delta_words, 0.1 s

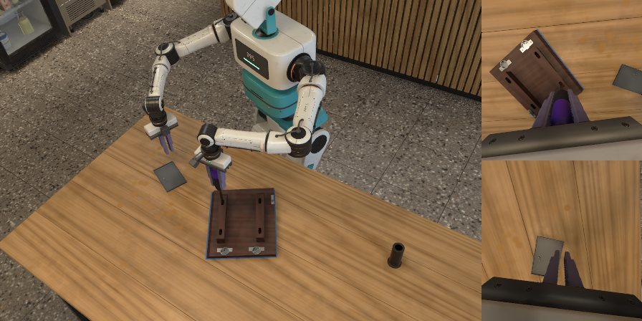R -451 1381 1356, 0 100 1, 82 -1 57, 13. L -219 1314 1093, 0 100 0, -85 0 53, 31. Base. Camera 1479, -8 74 67, 99 10 0

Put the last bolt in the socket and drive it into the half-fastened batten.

R right 0 L right 1 down 2 near 1 close 8 B500500500
